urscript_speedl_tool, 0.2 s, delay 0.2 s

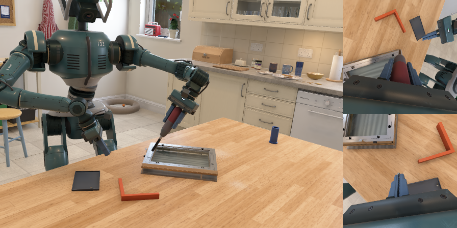R -217 519 1205, 50 86 7, 15 0 -99, 2. L 24 392 1236, -47 87 -11, -79 -36 50, 35. Base. Camera 614, 2 28 96, 100 -7 0

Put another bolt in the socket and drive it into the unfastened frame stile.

speedl(in_tool([0.000, 0.000, 0.000, 0.00, 0.00, 0.00]), a=5) # right
rq_move(255) # right
speedl(in_tool([0.099, 0.112, 0.118, -0.38, 0.28, 0.30]), a=5) # left
rq_move(253) # left
set_base([0.000, 0.000, 0.00])
